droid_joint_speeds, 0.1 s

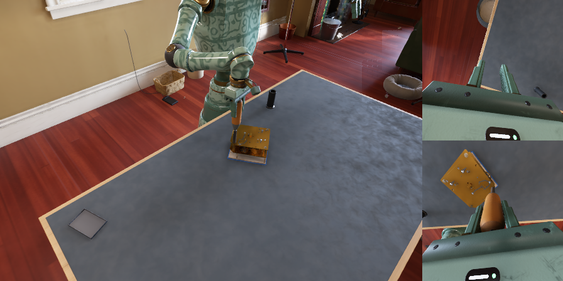R joints 48 53 -34 88 109 -129 -123, 482 -411 259, 2 1 -100, 14 -99 0, 37. L joints 89 70 -66 101 118 -122 74, 485 438 442, 30 14 -94, 10 -99 -12, 33. Torso joints 417. Base. Camera 1025 -1047 866, -54 50 -68, 68 74 0

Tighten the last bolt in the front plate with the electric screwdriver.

[0.00, 0.00, 0.00, 0.00, 0.00, 0.00, 0.00, 0.76, 0.00, 0.00, 0.00, 0.00, 0.00, 0.00, 0.00, 0.70, 0.000, 0.000, 0.000, 0.00]
